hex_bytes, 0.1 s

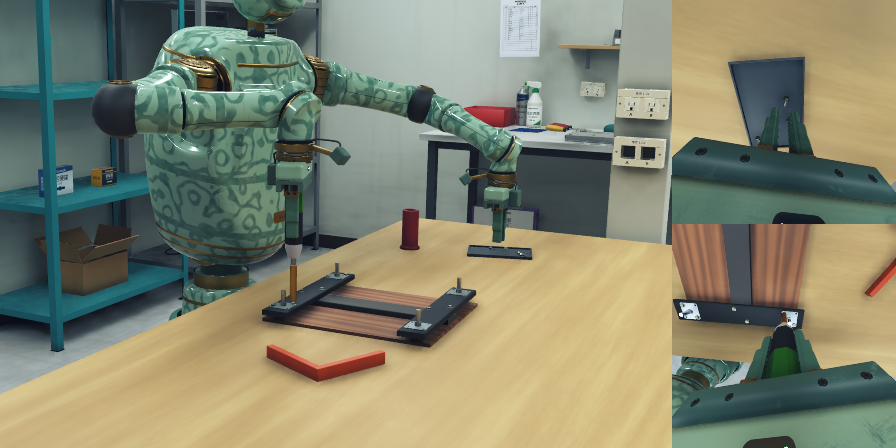R -68 337 1620, 0 100 0, -11 0 -99, 30. L 390 465 2184, 0 100 0, 45 0 89, 13. Base. Camera 502, 0 20 98, 100 -2 0

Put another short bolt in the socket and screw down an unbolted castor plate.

800800800800800800FED81A80981B8007FF7E3D9C800800800
